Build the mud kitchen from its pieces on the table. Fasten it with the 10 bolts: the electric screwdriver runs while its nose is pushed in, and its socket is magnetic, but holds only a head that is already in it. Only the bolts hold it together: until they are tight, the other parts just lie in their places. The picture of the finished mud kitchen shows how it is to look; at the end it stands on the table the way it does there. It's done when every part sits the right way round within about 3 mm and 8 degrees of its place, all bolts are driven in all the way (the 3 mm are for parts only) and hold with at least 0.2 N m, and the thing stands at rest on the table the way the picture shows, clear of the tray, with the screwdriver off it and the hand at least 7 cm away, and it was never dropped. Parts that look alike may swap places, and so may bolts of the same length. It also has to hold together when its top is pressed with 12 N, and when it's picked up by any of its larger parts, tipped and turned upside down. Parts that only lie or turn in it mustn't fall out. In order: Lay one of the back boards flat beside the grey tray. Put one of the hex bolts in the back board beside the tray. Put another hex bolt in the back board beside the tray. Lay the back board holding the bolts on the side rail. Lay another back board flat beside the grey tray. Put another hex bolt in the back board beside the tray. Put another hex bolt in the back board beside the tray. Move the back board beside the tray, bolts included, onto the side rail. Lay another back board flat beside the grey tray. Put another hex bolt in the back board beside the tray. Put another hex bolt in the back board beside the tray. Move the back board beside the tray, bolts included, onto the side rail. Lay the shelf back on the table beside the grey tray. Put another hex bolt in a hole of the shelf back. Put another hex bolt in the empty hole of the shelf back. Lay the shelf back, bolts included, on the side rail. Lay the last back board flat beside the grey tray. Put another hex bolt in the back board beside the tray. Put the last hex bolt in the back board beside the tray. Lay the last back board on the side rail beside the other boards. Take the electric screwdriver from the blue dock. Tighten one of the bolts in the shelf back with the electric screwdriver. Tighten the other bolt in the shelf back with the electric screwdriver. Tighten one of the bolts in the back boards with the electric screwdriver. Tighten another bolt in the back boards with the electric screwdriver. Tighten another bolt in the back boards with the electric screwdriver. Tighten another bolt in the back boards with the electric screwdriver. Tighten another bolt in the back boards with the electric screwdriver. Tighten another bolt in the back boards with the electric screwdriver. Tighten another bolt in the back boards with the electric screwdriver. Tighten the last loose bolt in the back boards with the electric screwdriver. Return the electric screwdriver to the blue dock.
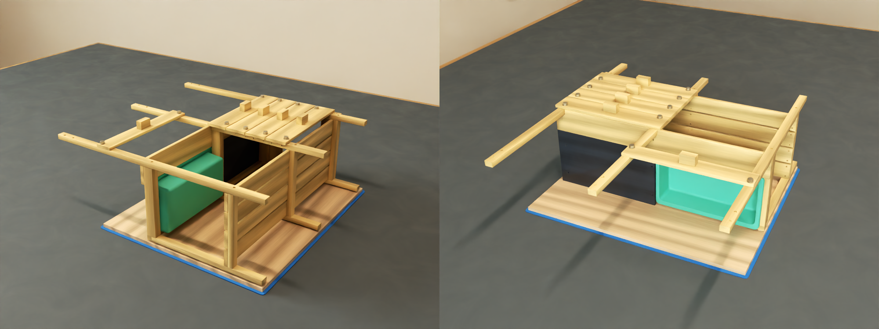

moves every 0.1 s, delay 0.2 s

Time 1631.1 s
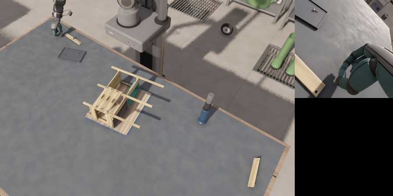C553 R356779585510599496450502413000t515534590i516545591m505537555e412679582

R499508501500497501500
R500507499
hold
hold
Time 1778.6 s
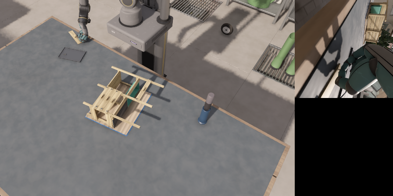C553 R391780572444570456562500421000t515534590i516545591m506537556e419673592

hold
R500500498
hold
R500500499
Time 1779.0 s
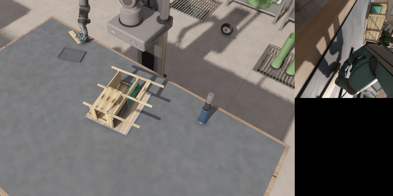C553 R391781571444570456562500421000t515534590i516545591m506537556e419673592

R499500500
R499500501
hold
R500500502
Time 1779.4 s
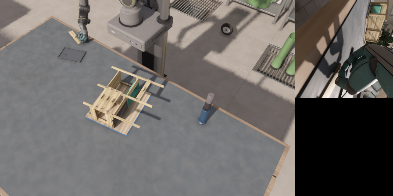C553 R391781571444570456562500421000t515534590i516545591m506537556e419673592

hold
hold
R500500499
R500500498
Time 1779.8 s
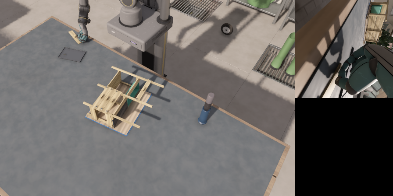C553 R391781572444570456562500421000t515534590i516545591m506537556e419673592

hold
R500500498
hold
hold
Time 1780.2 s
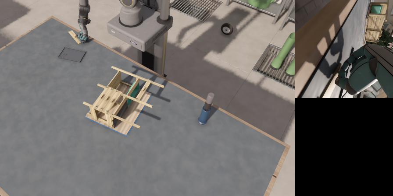C553 R391781572444570456562500421000t515534590i516545591m506537556e419673592

hold
Rt499502500
R500500500499500502500
R500500500495500506500
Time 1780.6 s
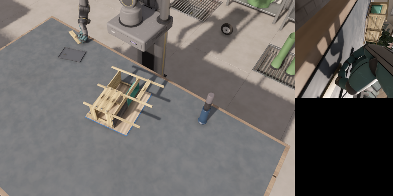C553 R391781571444570456562500421000t515534590i516545591m506537556e419673592

R501500500492500511500
R502500501490500513500t500501499
R502500500489500514500
R502501500489500514500
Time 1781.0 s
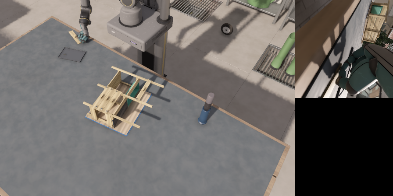C553 R391781571439562451562500422000t514534590i516545591m506537556e419675594

R501501500490500514500
R501501500490500514500
R501501500491500512500
hold
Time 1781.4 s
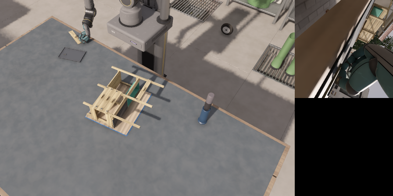C553 R391780572429543444562500422000t514534590i516545591m506537556e419681601

hold
hold
hold
hold
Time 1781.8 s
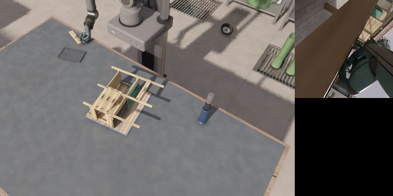C553 R392780572426533441562500422000t514534590i516545591m506537556e419686605

Ri500498499
Rt500501500i500499500
Rt500499500i500501500
Rt500498500i500502500
Rt500497500i500503500
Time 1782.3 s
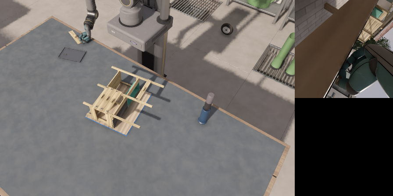C553 R392780572426534441562500422000t514534590i516545591m506537556e419686605

hold
hold
hold
hold
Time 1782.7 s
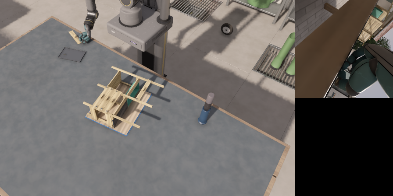C553 R392780572426534441562500422000t514532590i516548591m506537556e419686605

hold
Rt500496500i499504500m500500501
Ri498506500m500500503
Rm500500505
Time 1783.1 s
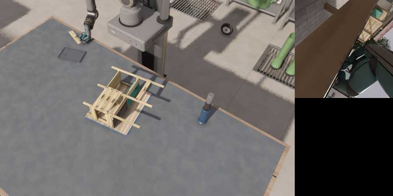C553 R392780572426534441562499422000t514531590i516548591m506537556e419686605

Rt500498501i499502501
R500499500500500501500i500500501m499500503
R500497502499500502500i500499500
R501495503498500503500t500499500m500500501
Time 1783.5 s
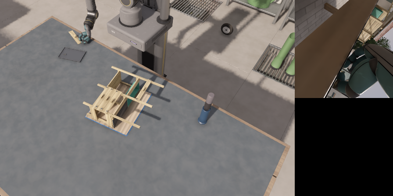C553 R392780572426534441562500422005t514527590i515554591m506537560e419686605

R501494503497500504500m500500501
R502492502498500502500
R501490500503500495500
R500487499509500489500
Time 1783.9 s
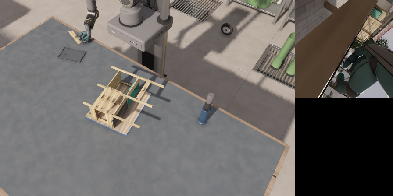C553 R392779573425530441562500422006t514526590i515553592m505537562e420686606

R498485497512500485500
R498485497512500484500
R498485497512500484500
R498485497512500484500
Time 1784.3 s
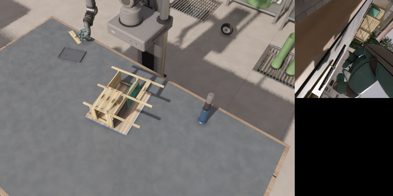C553 R392775573429542444562500421006t514526590i515553591m505537562e420678602

R498485497512500484500
R499487497510500486500
R499492498506500491500
hold
